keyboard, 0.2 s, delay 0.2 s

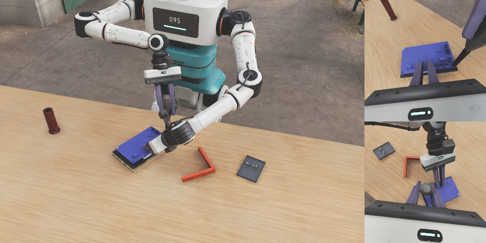R -48 717 918, 12 88 -45, -96 -1 -27, 30. L -124 841 867, -51 70 49, 69 0 72, 14. Base. Camera 893, 1 64 77, 100 -1 0

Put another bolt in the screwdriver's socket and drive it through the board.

R> f1 x30 L> x1
